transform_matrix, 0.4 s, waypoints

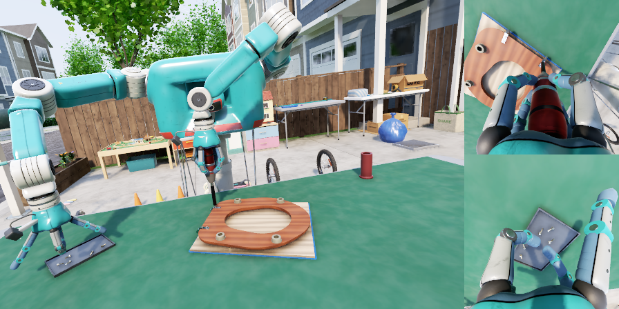R 468 -427 43, -1 2 -100, -88 -48 0, 9, tips 0 -11 111, 94 0 111, 0 11 111, -96 0 109. L 332 -34 156, -1 -2 -100, -50 -87 2, 28, tips 0 23 122, 17 0 122, 0 -18 123, -24 0 122. Base. Camera 1055 -23 382, -96 8 -25, 12 99 -12
right matrix: 0.482 -0.876 -0.007 0.468 -0.876 -0.482 0.021 -0.427 -0.022 -0.004 -1.000 0.043; gripper: 0.009; thumb: 0.000 -0.011 0.111; index: 0.094 0.000 0.111; middle: 0.000 0.011 0.111; ring: -0.096 0.000 0.109
left matrix: 0.868 -0.497 -0.010 0.332 -0.497 -0.868 -0.018 -0.034 0.001 0.021 -1.000 0.156; gripper: 0.028; thumb: 0.000 0.023 0.122; index: 0.017 0.000 0.122; middle: 0.000 -0.018 0.123; ring: -0.024 0.000 0.122
base: 0.000 0.000 0.000

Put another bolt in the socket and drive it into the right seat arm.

right matrix: 0.482 -0.876 -0.006 0.468 -0.876 -0.482 0.021 -0.427 -0.022 -0.005 -1.000 0.043; gripper: 0.010; index: 0.097 0.000 0.108; middle: 0.000 0.012 0.111; ring: -0.096 0.000 0.108
left matrix: 0.867 -0.497 -0.010 0.332 -0.498 -0.867 -0.019 -0.033 0.001 0.021 -1.000 0.152; gripper: 0.014; thumb: 0.000 -0.006 0.102; index: -0.019 0.004 0.094; middle: 0.001 0.018 0.095; ring: 0.017 0.004 0.090
